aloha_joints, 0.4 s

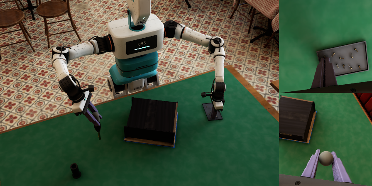R joints 127 55 -121 61 -52 87 123, 559 -399 1097, 20 36 -91, 87 -49 0, 34. L joints 83 46 -104 74 -91 71 -79, 539 337 779, 1 3 -100, -95 32 0, 2. Torso joints 342. Base. Camera 1447 -502 2160, -66 24 -71, 36 93 -2
[1.455, 0.798, -1.810, 1.296, -1.595, 1.244, -1.379, 0.01, 2.211, 0.956, -2.104, 1.065, -0.900, 1.517, 2.140, 0.26, 0.342, 0.000, 0.000, 0.000]

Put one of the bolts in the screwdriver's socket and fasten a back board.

[1.521, 0.847, -1.679, 1.266, -1.347, 1.411, -1.508, 0.00, 2.247, 0.955, -2.070, 1.282, -0.905, 1.469, 2.261, 0.01, 0.342, 0.000, 0.000, 0.000]
